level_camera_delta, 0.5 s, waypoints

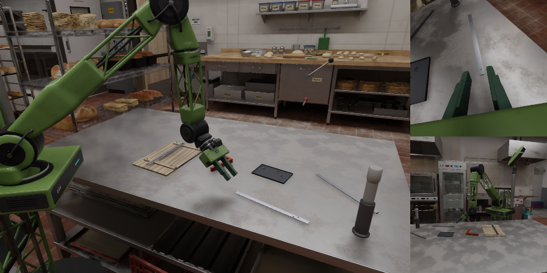R 90 538 899, 59 61 -52, -66 1 -75, 30. Base. Camera 601, -1 38 93, 100 3 0

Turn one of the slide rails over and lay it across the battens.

R498517501499498501500 B500500500
